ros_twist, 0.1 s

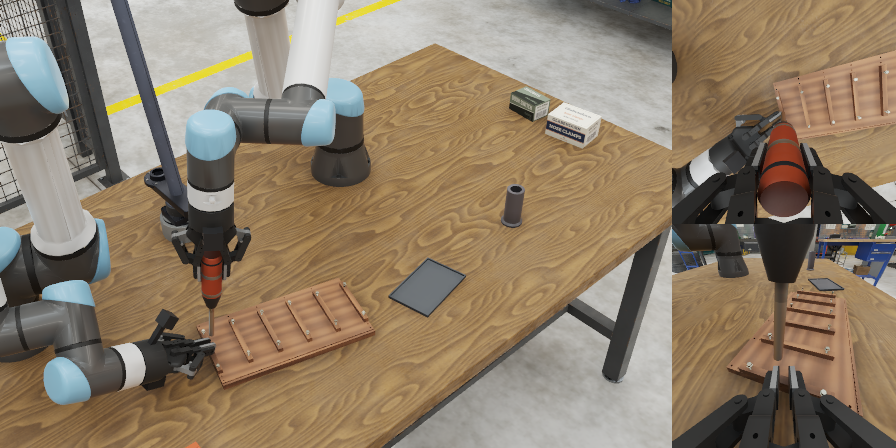R 367 -187 41, -6 90 -43, 100 7 0, 10. L 369 -139 214, -5 -10 -99, 50 86 -11, 38. Camera 1312 -626 1140, -60 49 -63, 65 76 -2

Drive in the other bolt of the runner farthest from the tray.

right_twist: {linear: {x: 0.000, y: 0.001, z: 0.000}, angular: {x: 0.00, y: 0.00, z: 0.00}}
right_gripper: {position: 0.011}
left_twist: {linear: {x: -0.059, y: 0.039, z: 0.013}, angular: {x: -0.18, y: 0.09, z: 0.01}}
left_gripper: {position: 0.000}
